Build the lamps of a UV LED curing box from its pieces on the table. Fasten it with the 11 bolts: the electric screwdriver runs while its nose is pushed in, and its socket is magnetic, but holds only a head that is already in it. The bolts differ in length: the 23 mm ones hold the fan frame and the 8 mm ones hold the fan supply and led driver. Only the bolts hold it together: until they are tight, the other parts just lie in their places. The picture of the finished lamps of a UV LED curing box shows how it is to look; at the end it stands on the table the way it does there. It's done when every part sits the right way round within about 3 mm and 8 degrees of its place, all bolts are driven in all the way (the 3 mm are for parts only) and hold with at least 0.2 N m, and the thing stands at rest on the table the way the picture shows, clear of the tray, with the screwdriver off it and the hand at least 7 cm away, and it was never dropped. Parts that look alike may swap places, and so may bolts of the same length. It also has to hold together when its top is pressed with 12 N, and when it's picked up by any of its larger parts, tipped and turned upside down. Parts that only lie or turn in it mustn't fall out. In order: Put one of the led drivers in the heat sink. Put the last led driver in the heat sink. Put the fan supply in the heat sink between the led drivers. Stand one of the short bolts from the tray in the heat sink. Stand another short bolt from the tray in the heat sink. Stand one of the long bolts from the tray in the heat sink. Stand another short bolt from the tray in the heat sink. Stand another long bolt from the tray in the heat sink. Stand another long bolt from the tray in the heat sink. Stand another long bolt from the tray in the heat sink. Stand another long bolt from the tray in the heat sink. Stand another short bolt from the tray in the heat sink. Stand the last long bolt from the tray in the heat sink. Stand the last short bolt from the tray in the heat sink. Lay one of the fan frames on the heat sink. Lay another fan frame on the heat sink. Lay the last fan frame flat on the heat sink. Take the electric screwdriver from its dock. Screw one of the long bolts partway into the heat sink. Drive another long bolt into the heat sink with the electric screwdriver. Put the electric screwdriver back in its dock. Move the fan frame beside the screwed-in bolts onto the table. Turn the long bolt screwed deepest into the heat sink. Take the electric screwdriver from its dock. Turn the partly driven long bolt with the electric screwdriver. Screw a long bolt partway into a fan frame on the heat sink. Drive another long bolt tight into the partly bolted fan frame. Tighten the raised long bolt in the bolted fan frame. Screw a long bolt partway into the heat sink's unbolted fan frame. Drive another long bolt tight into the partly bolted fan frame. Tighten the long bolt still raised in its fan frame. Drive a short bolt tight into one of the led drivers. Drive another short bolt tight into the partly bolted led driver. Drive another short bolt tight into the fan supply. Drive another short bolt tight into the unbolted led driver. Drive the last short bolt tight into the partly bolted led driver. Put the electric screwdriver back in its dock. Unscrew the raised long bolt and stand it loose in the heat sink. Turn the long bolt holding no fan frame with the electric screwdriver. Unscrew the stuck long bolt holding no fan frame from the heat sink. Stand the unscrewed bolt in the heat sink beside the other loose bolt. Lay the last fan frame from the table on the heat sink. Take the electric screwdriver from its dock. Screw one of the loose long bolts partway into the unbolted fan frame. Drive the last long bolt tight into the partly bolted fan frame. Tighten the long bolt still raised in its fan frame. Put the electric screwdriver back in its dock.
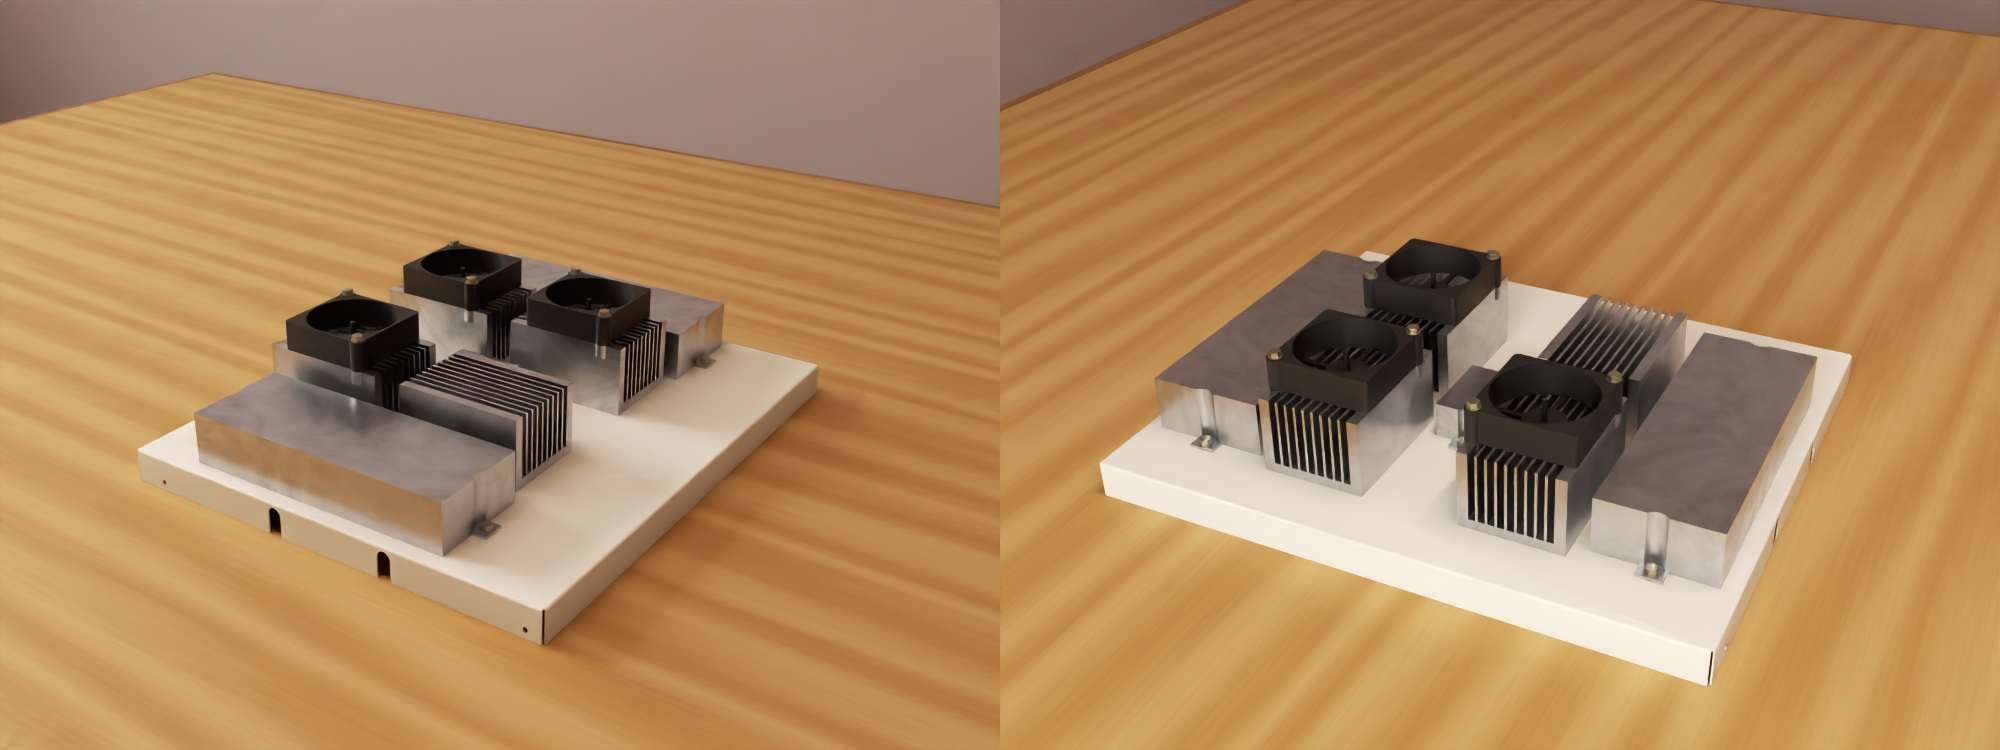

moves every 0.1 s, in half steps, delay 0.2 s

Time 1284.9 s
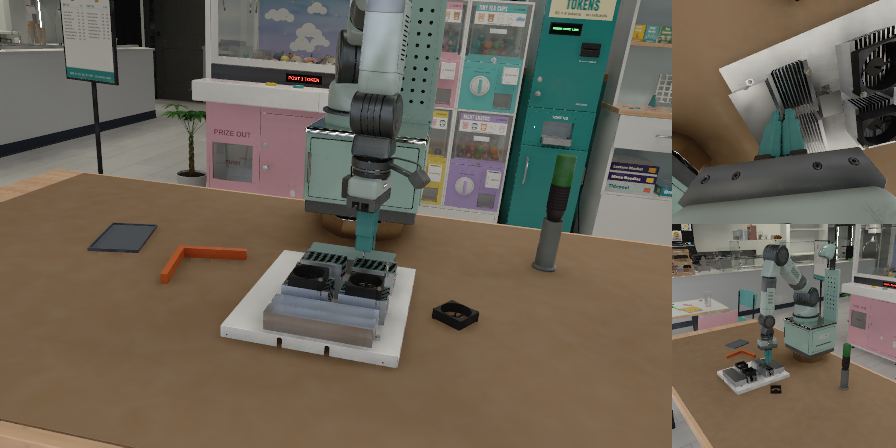C519 R517586471500600500464500407006e519447488

hold
hold
hold
hold
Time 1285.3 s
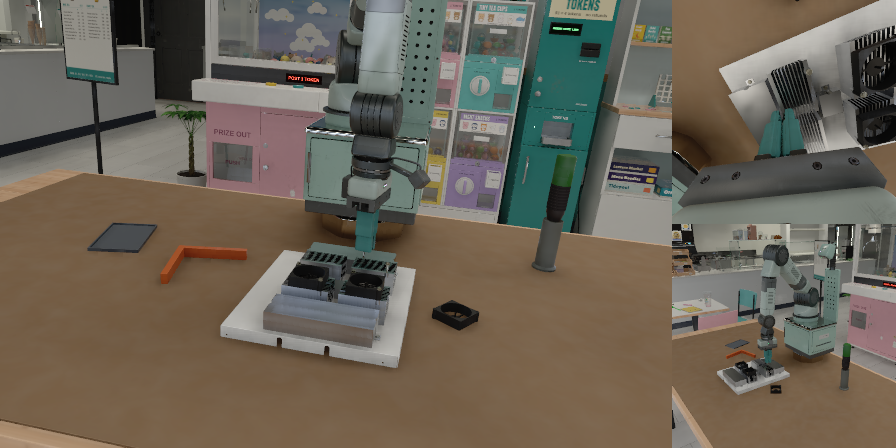C519 R517586471500600500464500407006e519447488

hold
hold
hold
hold
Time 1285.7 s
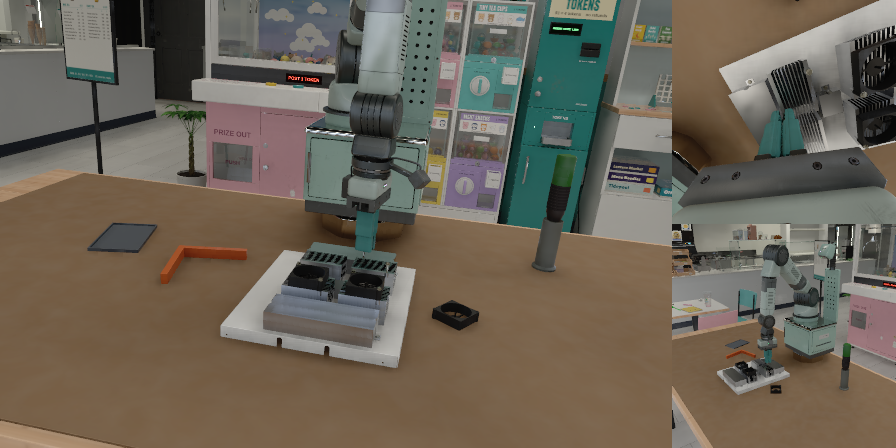C519 R517586471500600500464500407006e519447488

hold
hold
hold
hold
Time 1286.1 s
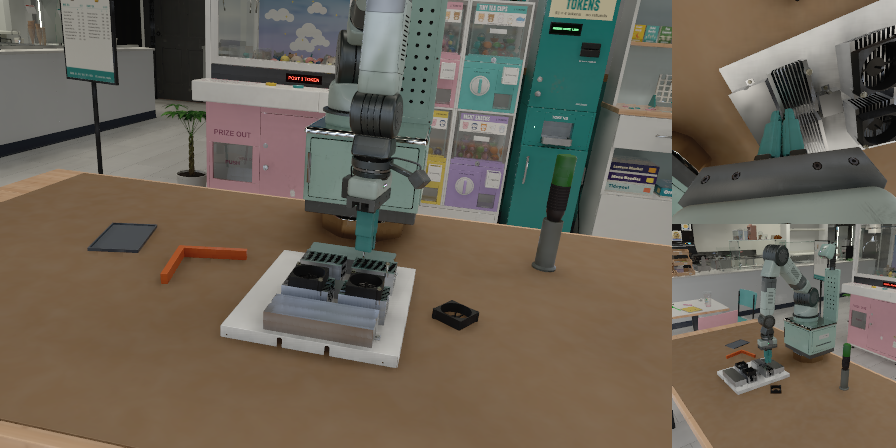C519 R517586471500600500464500407006e519447488

R500500500500494500500
R498500501500488500500
R498500501500482500500
R498500501500476500500
R498500501501470502500
R497500499501466502500
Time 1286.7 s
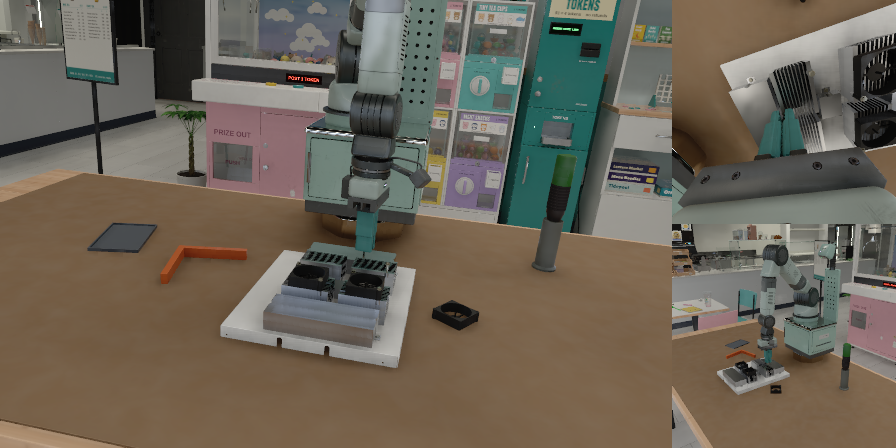C519 R517586471501600500473500404006e518447488

R497498499500464500500
R499498498498464501500
R499498498498470501500
R500498500499476503500
